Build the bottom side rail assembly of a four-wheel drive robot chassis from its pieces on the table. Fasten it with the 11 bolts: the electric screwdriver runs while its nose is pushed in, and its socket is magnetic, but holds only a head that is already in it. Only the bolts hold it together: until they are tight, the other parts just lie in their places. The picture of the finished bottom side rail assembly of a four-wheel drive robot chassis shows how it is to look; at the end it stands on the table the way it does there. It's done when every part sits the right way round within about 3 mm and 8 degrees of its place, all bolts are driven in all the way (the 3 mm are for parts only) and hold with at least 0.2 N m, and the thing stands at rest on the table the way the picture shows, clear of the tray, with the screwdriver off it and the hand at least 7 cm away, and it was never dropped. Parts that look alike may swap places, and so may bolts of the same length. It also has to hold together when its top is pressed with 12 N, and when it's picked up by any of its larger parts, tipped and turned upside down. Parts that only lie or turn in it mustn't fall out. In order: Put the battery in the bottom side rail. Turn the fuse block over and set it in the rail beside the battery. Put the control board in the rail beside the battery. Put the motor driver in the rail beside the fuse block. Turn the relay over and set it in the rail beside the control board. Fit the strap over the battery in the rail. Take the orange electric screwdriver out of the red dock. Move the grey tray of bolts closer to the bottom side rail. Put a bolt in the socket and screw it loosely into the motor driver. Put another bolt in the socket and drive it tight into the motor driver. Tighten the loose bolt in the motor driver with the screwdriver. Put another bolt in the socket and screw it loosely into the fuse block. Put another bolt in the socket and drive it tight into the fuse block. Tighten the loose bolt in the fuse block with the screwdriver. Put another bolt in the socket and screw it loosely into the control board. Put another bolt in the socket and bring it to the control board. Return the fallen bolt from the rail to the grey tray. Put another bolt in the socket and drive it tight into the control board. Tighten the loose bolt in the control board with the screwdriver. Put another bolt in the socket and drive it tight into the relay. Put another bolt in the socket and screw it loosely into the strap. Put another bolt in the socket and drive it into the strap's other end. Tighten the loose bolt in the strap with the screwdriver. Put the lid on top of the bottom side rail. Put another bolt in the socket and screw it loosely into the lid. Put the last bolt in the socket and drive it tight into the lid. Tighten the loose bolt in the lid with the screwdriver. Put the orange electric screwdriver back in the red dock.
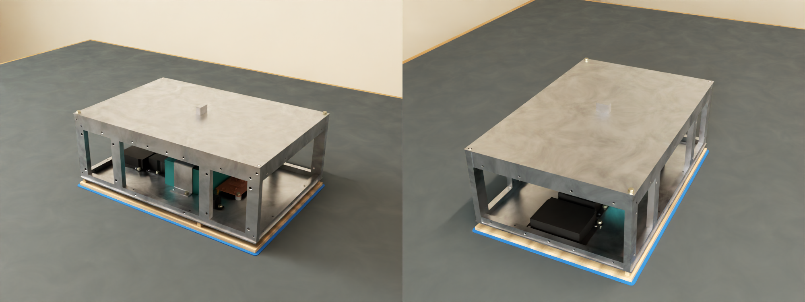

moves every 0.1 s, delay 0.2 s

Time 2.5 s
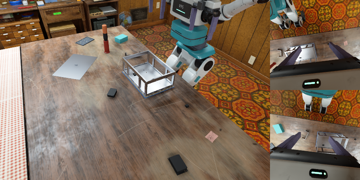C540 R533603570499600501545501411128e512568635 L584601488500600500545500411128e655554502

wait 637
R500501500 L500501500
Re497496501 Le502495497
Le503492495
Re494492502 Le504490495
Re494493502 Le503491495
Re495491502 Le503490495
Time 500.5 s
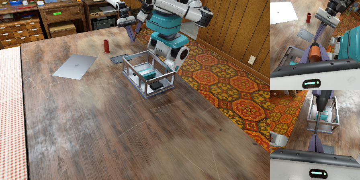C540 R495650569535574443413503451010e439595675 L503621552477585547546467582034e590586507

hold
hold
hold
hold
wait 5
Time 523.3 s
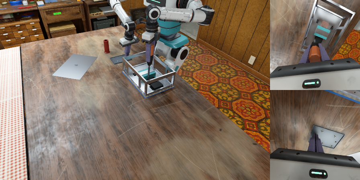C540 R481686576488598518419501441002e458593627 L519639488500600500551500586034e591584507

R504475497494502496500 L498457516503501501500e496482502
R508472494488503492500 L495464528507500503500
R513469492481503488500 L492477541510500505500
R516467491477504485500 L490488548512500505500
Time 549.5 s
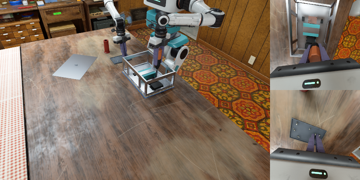C540 R478687575512598484577501564007e444596651 L532651495499600500572500570034e607588508

hold
L500499500
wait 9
L500500500
L500503500
L500504500
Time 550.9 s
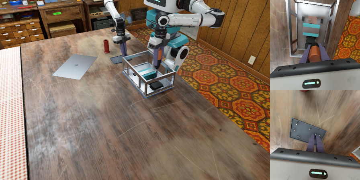C540 R478687575512598484577501564007e444596651 L532651496499600500572501570034e607588508

L500504500
L500505500
hold
L500504500
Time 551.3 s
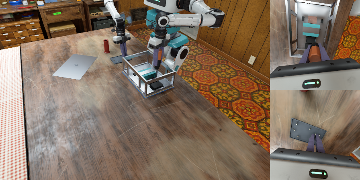C540 R478687575512598484577501564007e444596651 L532652495499600500572501570034e607588508

hold
hold
hold
hold
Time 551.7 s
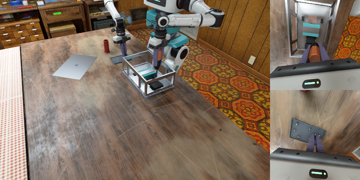C540 R478687575512598484577501564007e444596651 L532652495499600500572501570034e606588508

L500505500e500509500
R500503500500500499493
L500505500
hold
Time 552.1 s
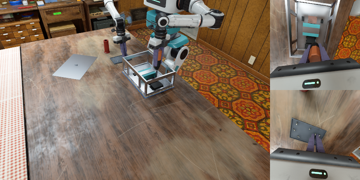C540 R478687575512598483577501564007e444597651 L532653496499600500572501570034e606590508

hold
L500505500
hold
L500505500
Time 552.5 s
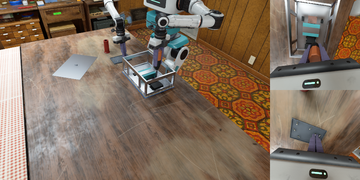C540 R478687574513598483577501564002e444598652 L532653495499600500572500570034e606590508

L500506500
hold
hold
hold
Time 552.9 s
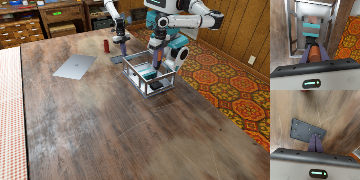C540 R478687574513598483577501564002e444598652 L532653495499600500572500570034e606591508

L500506500
hold
hold
hold
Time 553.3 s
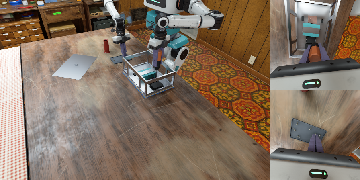C540 R478687574513598483577501564002e444598652 L532653495500600500572500570034e606591508

L500506500
hold
L500506500
L500507500
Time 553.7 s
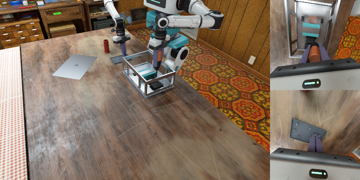C540 R478687574513598483577501564002e444598652 L532653495500600500572500570034e606591508

hold
hold
hold
hold
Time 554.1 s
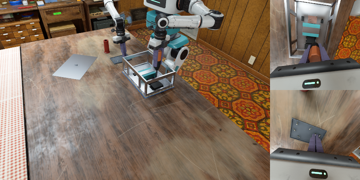C540 R478687574513598483577501564002e444598652 L532653495500600500572500570034e606591508

R501503501
L500506500500501500500
hold
L500507500
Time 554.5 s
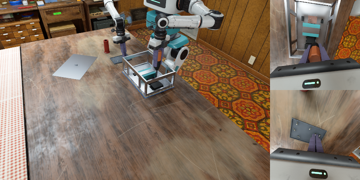C540 R478687574513598483577501564002e444598652 L532653496500600500572500570034e606591508

hold
hold
hold
hold
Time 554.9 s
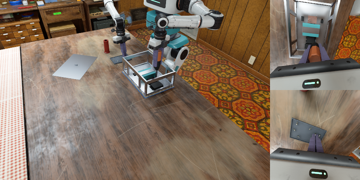C540 R478687575513598483577501564002e444598652 L532653496500600500572500569034e606591508

hold
hold
hold
hold
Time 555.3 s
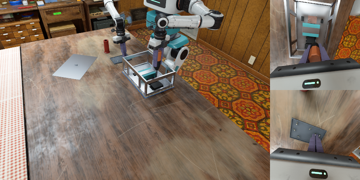C540 R478687575513598483577501564002e444598652 L532653496500600500572500569034e606591508

hold
hold
hold
hold
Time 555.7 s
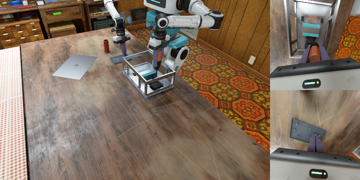C540 R478687575513598483577501564002e444598652 L532653496500600500572500569034e606591508

hold
hold
hold
hold
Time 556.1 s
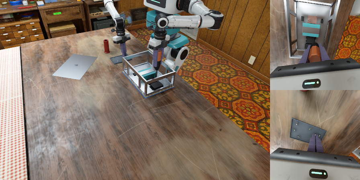C540 R478687575513598483577501564002e444598652 L532653496500600500572500569034e606591508

R501501501 L501506500
R501496501 L501504500
R500488500500499500500 L501502500
R499477498499497501500 L501499500
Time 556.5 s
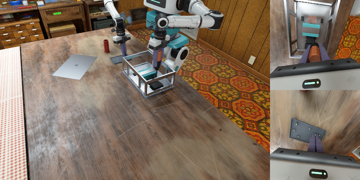C540 R479686575513598483577501564002e444597652 L532653496500600500572500569034e606591508

R500475496497490501500 L501497500
R501480492495478502500 L500496500
R501486489492470504500 L500493500
R502488488491468505500 L500489500
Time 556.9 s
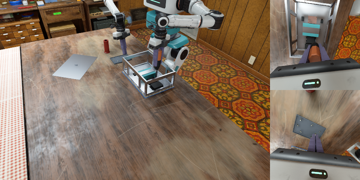C540 R478677573514597482565505576002e443593653 L532652495499600500572500569034e606591508

R502489489490468505500 L499485500
R503490490490467506500 L498484500500499500500
R504490492490467506500 L493485497500496500500
R505489493490468507500 L486489493499492500500
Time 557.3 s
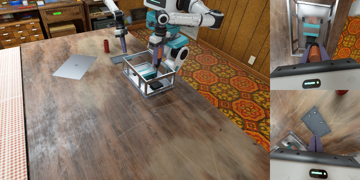C540 R479672568517596476527519594002e443593653 L532648495500600500572500569034e606590508

R505488494489468507500e499496503 L480494490499489499500
R505488495489468508500 L477498489500488499500
R506489496489468508500 L478501489500489500500
R506490497489469508500 L482503491499491500500
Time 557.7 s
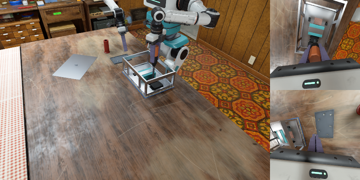C540 R481667565520593470477534591002e443592654 L525644492501600500562500578034e599588507

R507489498488469509500 L487504493499493500500
R508489499488469510500 L493507496
R508490501489469510500 L498509498499499501500
R508489501488469510500 L500507500
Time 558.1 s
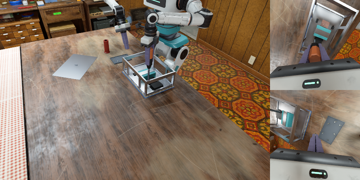C540 R484663564523591465434541563002e442592657 L518646488501600500552500585034e590588507

R508488502488470511500 L501503501
R509488504488470512500 L500500501
R510488504487470512500 L500499500
R510489505487470512500 L500499500
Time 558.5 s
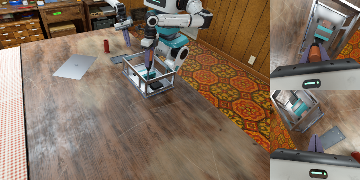C540 R488657565525588459407533513002e441591661 L518649488500600499552501585034e591589507

R510489507488471512500e498495510
R510489507488473512500
R509491505489477511500
R507494504492484508500
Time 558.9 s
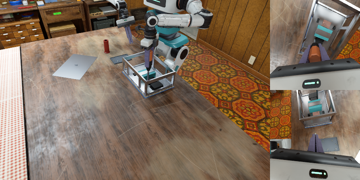C540 R492652567528584455407513467002e440590665 L518649488500600499552501585034e591588507

R504496502496491504500
hold
R501500501500499500500
hold
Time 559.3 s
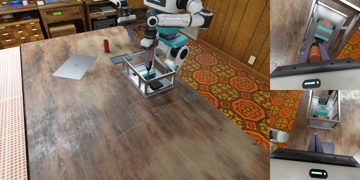C540 R494650568529583453413503452002e440590667 L518649488501600499552501585034e591588507

R500500500
hold
hold
hold
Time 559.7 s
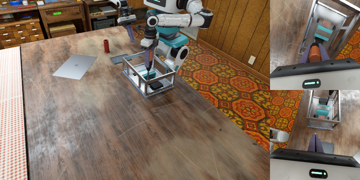C540 R494650568529583453413503451002e440590667 L518649488500600499552501585034e591588507

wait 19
L500500500
L501502501
L501503501
hold
hold
hold
